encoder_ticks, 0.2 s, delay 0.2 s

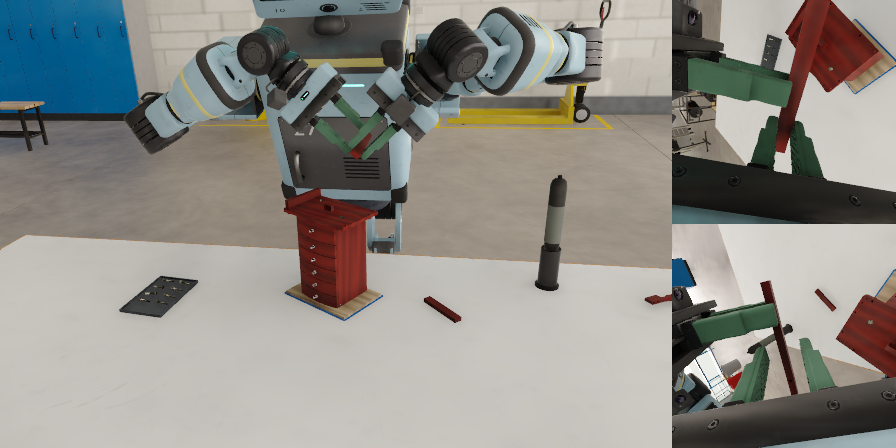R joints 106 12 -60 96 -90 73 -100, 468 114 350, 0 72 -70, 1 -70 -72, 36. L joints 131 50 -95 99 -47 63 43, 511 133 345, 0 -70 -71, -1 71 -70, 16. Torso joints 420. Base. Camera 1378 272 575, -90 -19 -38, -20 98 -4
3251,2187,1364,3139,1029,2883,906,36,3544,2620,967,3172,1510,2765,2535,16,420,0,0,2048

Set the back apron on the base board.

3246,2178,1357,3134,1020,2876,906,36,3544,2620,967,3172,1510,2765,2535,0,420,0,0,2048
